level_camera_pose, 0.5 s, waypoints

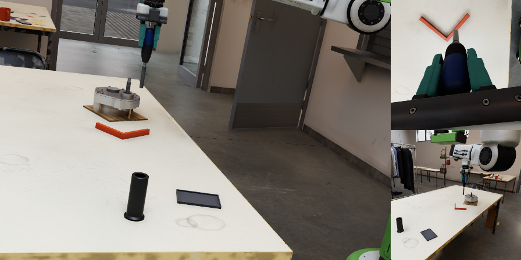R -118 238 1797, 0 100 -1, 97 0 25, 34. Base. Camera 553, 5 27 96, 99 -17 0
R470559699500600499597500525034 B500500500

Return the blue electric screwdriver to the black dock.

R470559699500600499597500525000 B469596499
